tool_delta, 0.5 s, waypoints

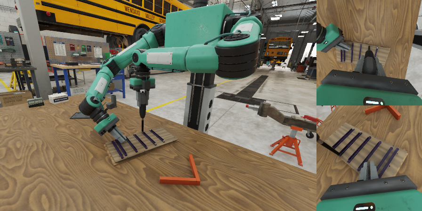R -149 365 560, 69 71 -15, -21 0 -98, 7. L -67 217 650, 0 100 0, 83 0 56, 30. Base. Camera 1155, 1 33 94, 100 -4 0

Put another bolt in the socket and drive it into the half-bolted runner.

R498501502500500500501 L499501504500500500490 B500500500
